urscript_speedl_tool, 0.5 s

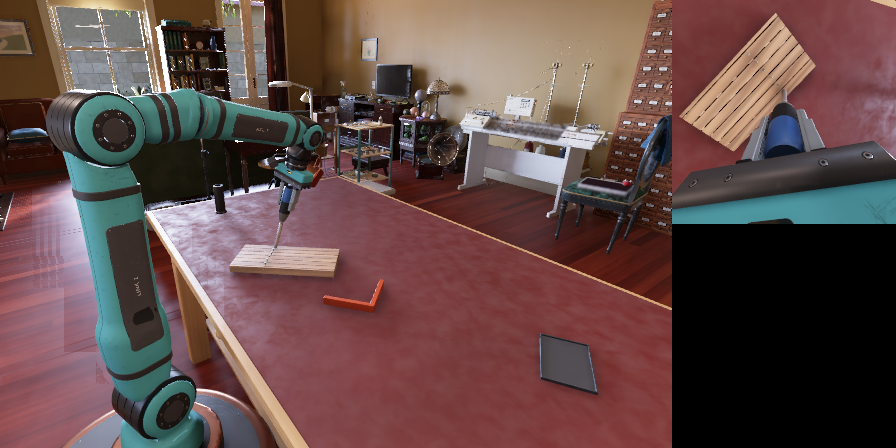R -153 401 1131, -28 96 4, -76 -25 60, 35. Base. Camera 578, 0 38 92, 100 0 0

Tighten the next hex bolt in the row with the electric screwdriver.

speedl(in_tool([-0.025, -0.041, 0.001, -0.27, 0.16, 0.01]), a=5)
rq_move(196)
set_base([0.000, 0.000, 0.000])
